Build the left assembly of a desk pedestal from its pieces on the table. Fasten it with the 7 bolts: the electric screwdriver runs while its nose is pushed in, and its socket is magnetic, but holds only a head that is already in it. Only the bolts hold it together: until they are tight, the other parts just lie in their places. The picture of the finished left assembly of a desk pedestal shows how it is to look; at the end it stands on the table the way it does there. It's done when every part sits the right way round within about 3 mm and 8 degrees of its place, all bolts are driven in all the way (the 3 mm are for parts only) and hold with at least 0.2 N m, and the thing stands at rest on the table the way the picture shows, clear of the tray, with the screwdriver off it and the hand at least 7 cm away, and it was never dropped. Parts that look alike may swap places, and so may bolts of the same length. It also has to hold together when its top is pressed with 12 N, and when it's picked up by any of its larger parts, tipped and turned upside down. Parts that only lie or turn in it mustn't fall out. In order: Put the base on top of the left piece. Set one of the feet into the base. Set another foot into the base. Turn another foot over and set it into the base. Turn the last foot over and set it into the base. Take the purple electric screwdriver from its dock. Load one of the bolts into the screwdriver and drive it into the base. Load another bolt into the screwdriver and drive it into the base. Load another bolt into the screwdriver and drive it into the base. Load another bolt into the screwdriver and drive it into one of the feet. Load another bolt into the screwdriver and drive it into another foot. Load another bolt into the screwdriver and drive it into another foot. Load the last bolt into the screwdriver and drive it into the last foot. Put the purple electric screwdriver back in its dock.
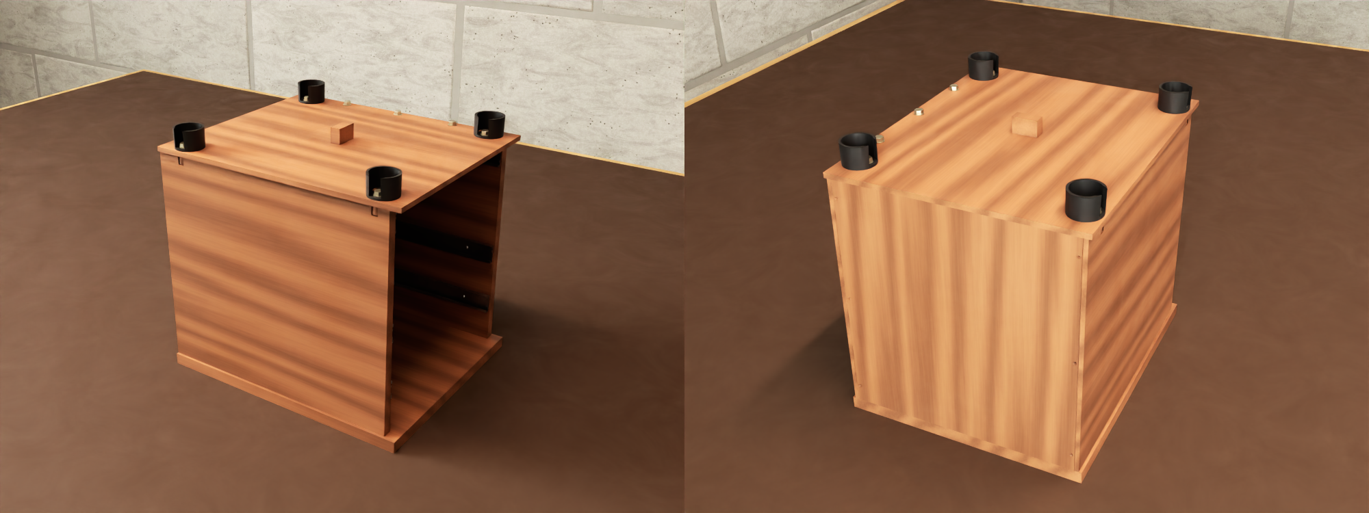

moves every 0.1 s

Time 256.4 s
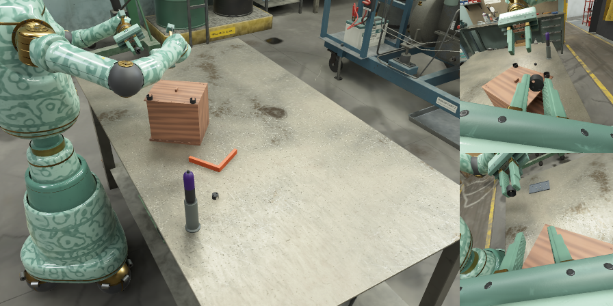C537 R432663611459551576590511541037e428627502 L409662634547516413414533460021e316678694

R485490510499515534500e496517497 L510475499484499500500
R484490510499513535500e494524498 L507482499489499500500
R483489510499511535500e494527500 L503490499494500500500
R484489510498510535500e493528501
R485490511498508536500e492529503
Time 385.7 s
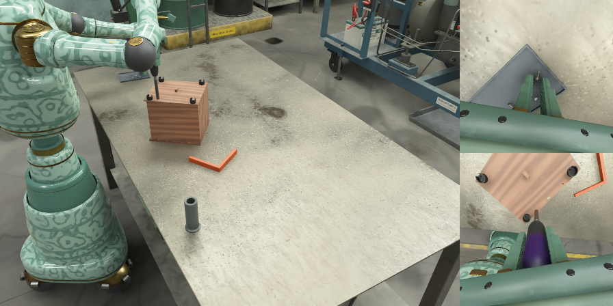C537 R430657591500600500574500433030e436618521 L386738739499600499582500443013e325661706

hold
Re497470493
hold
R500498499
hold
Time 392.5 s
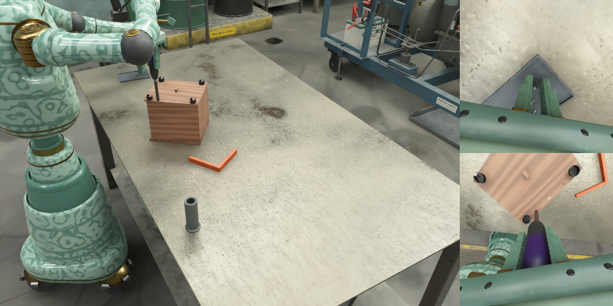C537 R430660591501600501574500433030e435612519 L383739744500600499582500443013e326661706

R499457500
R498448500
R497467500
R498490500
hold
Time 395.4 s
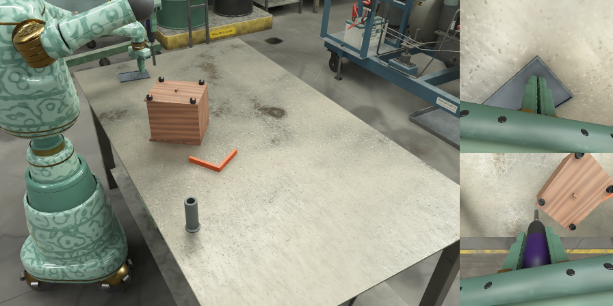C537 R423642635499600499565500424030e430597562 L384738744499600498582499443002e326660706

R492497537500503500500 L502477491495496498500
R493497532 L507475473487491495500
R495497526501502500500 L513475457481487494500
R497498518 L517476450478486494500
R498498511 L520477447476486495500
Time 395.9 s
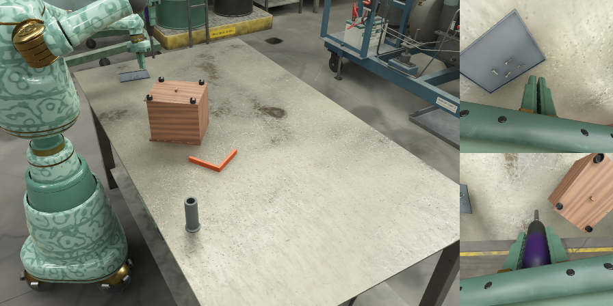C537 R420642649499600500563500422030e423596577 L390725727511596474590479462002e320660709

L520478446475486496500
L519477446475486497500
L519476446475487498500
L519475446474488499500
L520473445474488499500
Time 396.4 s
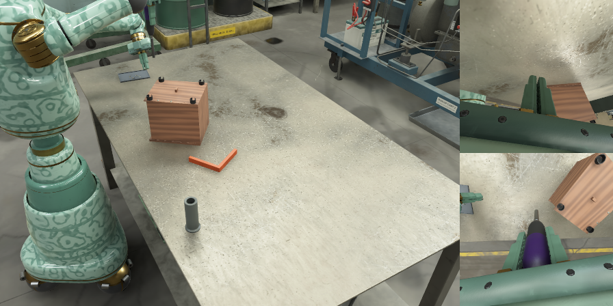C537 R420642650499600500563501422030e423596578 L400713700525576440594467496002e319662708

L519473446474489500500
R499499500 L517474447473490501500
L517475449473491502500
L518476450473491503500
L518476451473493503500
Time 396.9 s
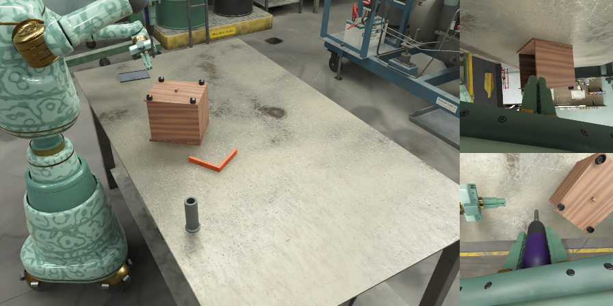C537 R420642650499600500563501422030e423596578 L409700674535544417593476527002e319668703

L518474450473494504500
L517473451473495504500
L516473455475496504500
L513476462478498503500
L509482472484499502500
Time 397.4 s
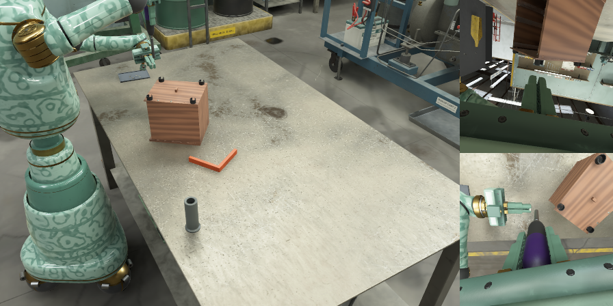C537 R420642650499600500563501422030e423596578 L418688651539508408592497539002e324676694

L505489482490499502500
L502495492
L500499498498500500500
hold
L499500499500500500500
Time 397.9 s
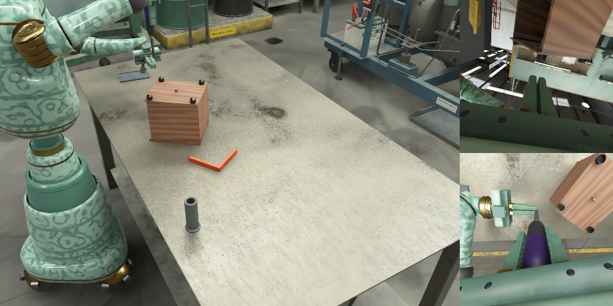C537 R420642650499600500563501422030e423596578 L419686648539502408592501539002e325678691

hold
hold
hold
hold
hold
L500499500
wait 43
L500498500
L501495500
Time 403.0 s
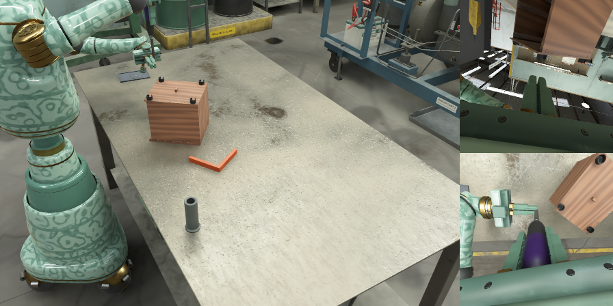C537 R420642650499600500563501422030e423596578 L419686648539502408592501539002e325678691

L502494500
L502494500
L502494500
L501493500
L500493500
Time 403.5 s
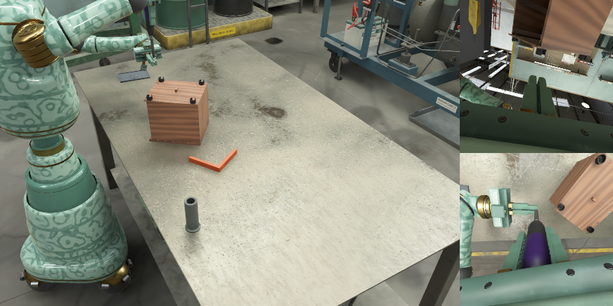C537 R420642650499600500563501422030e423596578 L420683648539502408592501539002e326677692

L500493500
L500493500
L500493500
L500494500
L500494500
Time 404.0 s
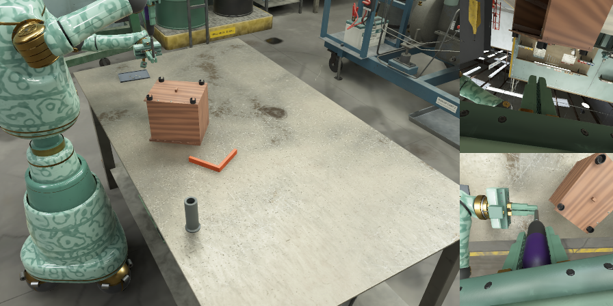C537 R420642650499600500563501422030e423596578 L420680649539503408592501539003e326676693

L499493499500500499509
L499492499
L500491499
L500491500499500500500
R499499500500500500500 L499500500500500500500
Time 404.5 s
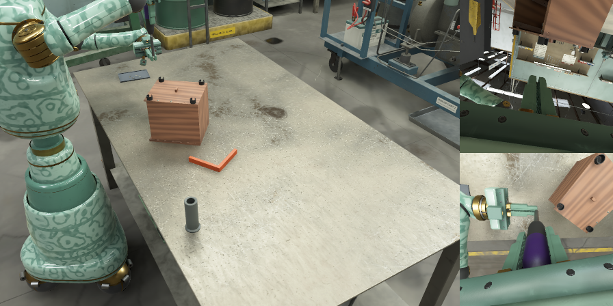C537 R420641650499600500563501422030e422596578 L420677649539503408592500539003e326675694

L500502499
hold
R500501499
hold
L499499500
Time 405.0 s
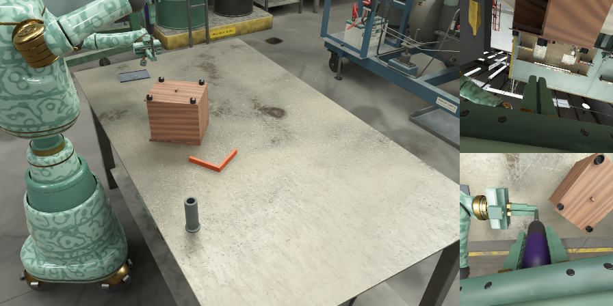C537 R420641650499600500563500422030e422595578 L420678649539504408592500539002e326675694

L499498500
hold
L500498499499500500514
L500499499499500499510
hold
R499495499 L497502505499500500500
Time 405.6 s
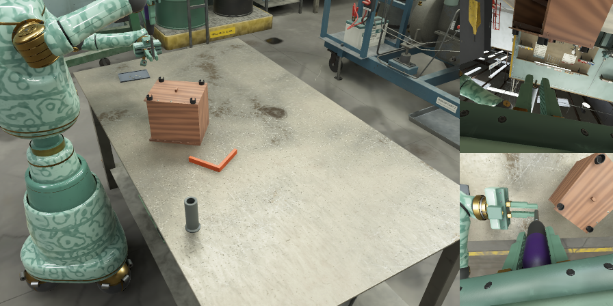C537 R420641650499600500563500422030e422596578 L420678649539503408592500539012e326675693

R499488499 L493503514
R503488493500499500500 L488509525507500497500
R509495483 L484516534518501492500
R515502473500498500500 L483523539526503489500
R518505467500498500500 L482527540530506488500
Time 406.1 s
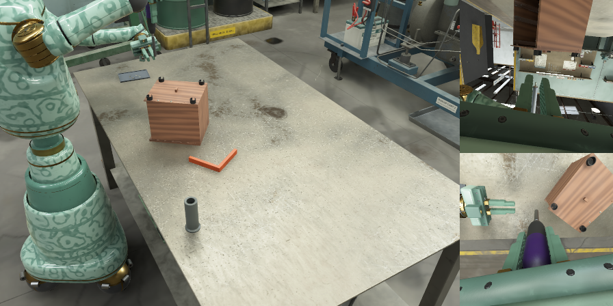C537 R423639644499600500564501423030e425594572 L414684662539518410592484536012e321672699

R518506465500497500500 L481529542531508488500
R519505466 L479529543531509489500
R520505466499498500500 L479529543531511489500
R520505466499497500500 L480528544530513490500
R520506466 L481528545530515491500
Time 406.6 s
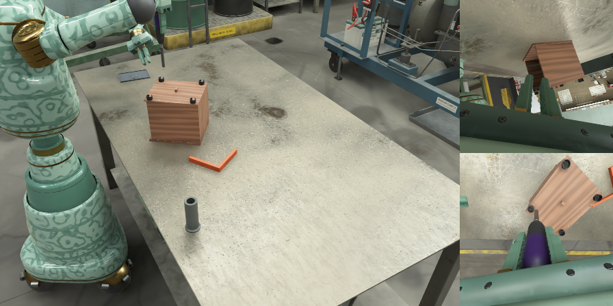C537 R434642626499600500568500426030e433597555 L404700685532557424588453502012e316665706

R519506466500498500500e508512468 L480528545529516493500
R519506466500497500500 L480527544529518494500e497496504
R519505466 L479526544528519496500
R519503465500498500500 L479522544528521497500
R519508464499498500500e503515470 L478526544527522499500
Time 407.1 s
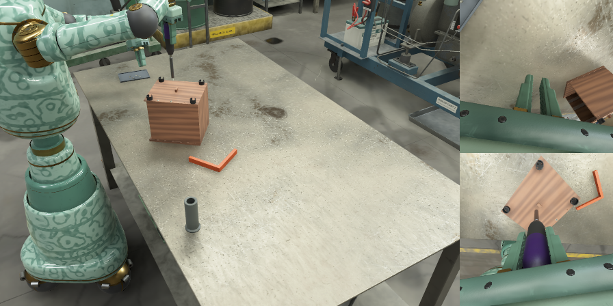C537 R444646608499600500571501429030e436602538 L393714708519586453575457450012e315662709

R520505466499497500500 L481525547526522500500e500500500
R520504467 L480527549525523502500
R517500469500498500500 L480522547524523503500
R513505471500498500500 L479524541522522505497
R512503479 L487520531517517504500
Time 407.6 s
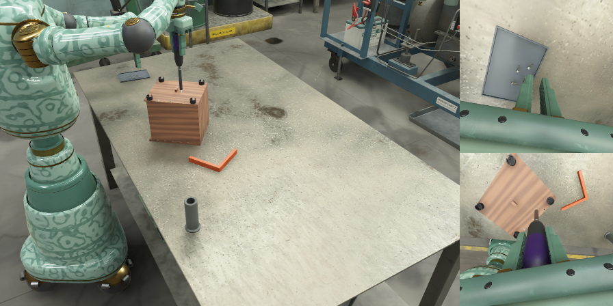C537 R454649592499600500574501432030e435607524 L382726732503599489546489412009e315662709

R509503485500499500500 L493519517511511503500
R504500491 L497514505506506502500
hold
R499498499 L500501499
hold
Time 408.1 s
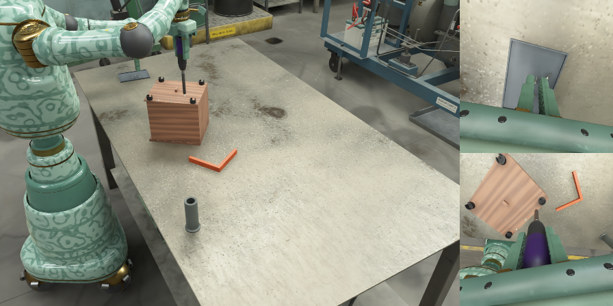C537 R456650588499600500574501433030e435608520 L381732737499600499537500407009e316663708

hold
hold
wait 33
L499501500
R499500500 L499503500500501500500
L499505499500502500500
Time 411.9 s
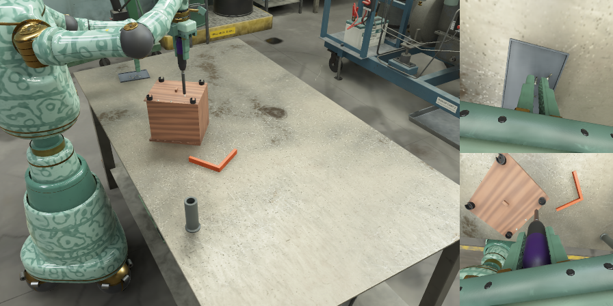C537 R456650588499600500574501433030e435608520 L381733737499600499536499407009e316664707

R499501499 L499506499
L499506499501502499500
R499500499 L499505499501502499500
R499500500 L499505499500502500500
R498501500 L499505500
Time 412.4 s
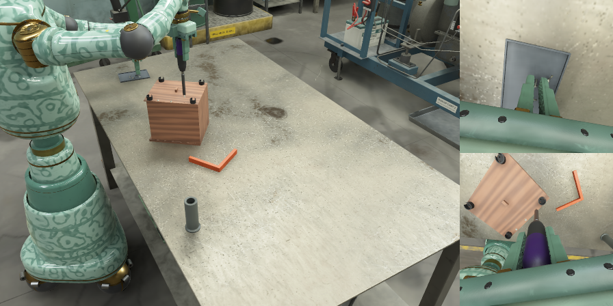C537 R456651587499600500574501433030e435609520 L380736736499600499533500406009e316665707

R499502499 L500505500
R499502499 L500505499
R499501499 L499505499
R498502499e501506500 L499503500
R498503499
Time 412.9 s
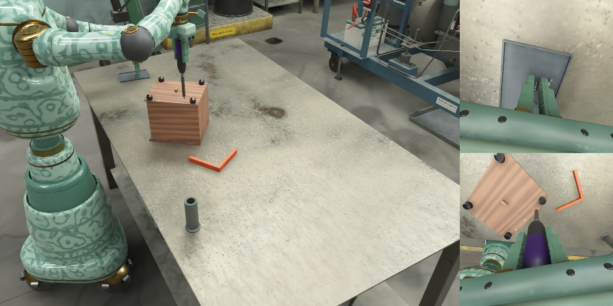C537 R455653587499600500574501433030e435610519 L380739736499600499533500406009e317666706

R499504500
R500503500
R499505500
R499505500
R500505499
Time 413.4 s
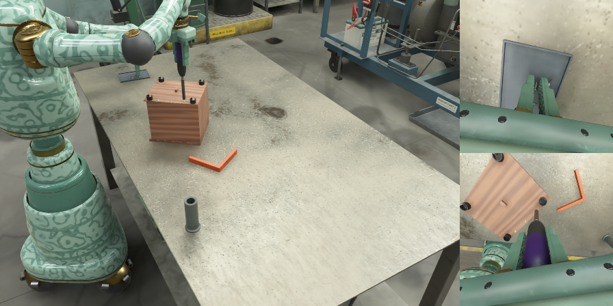C537 R455656587499600500574501433030e435612519 L380739736499600499533500406009e317666706

R500504499
R499503499
R499499500
hold
hold
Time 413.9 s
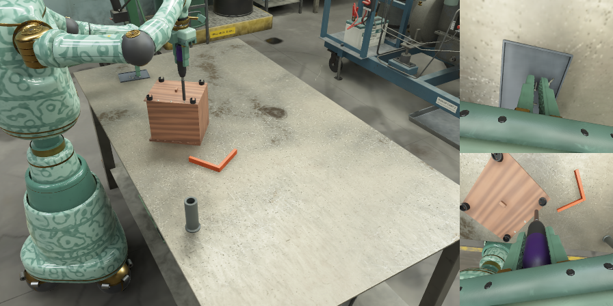C537 R456656587499600500574501433030e435613519 L380739736499600499533500406009e317666706

hold
hold
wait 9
R499499499
R498499499
hold
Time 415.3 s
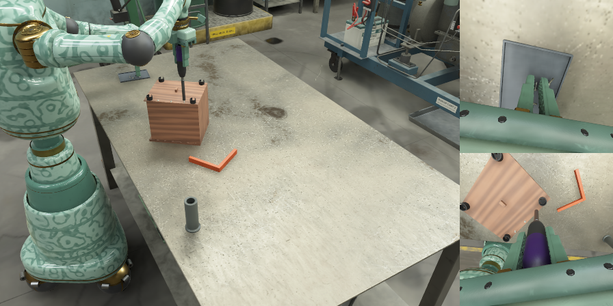C537 R455656587499600500574501433030e435613519 L380739736499600499533500406009e317666706

R499500500
hold
R500500499
hold
R500500500
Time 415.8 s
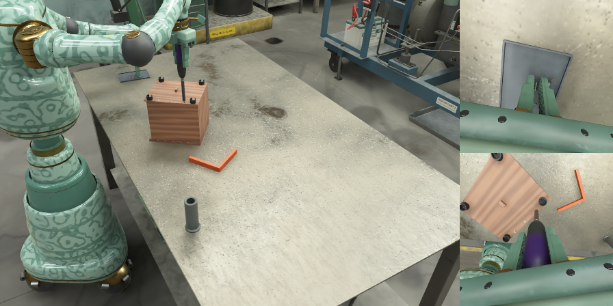C537 R455657587499600500574501433030e435613519 L380739736499600499533500406009e317666706

hold
R499500501
R499500500
hold
hold
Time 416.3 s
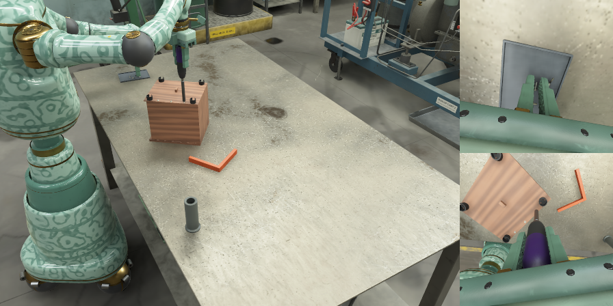C537 R455657587499600500574501433030e435613519 L380739736499600499533500406009e317666706

hold
hold
hold
Re498487499
hold
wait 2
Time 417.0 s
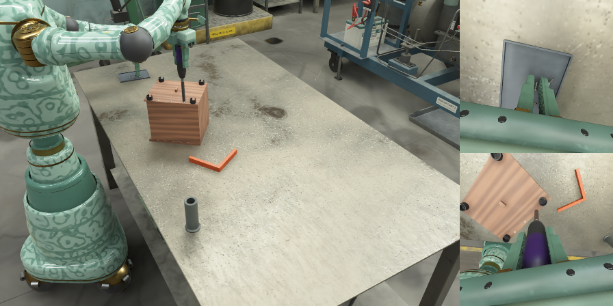C537 R455657587499600500574501433030e435610519 L380739736499600499533500406009e317665705

hold
hold
hold
hold
hold
hold
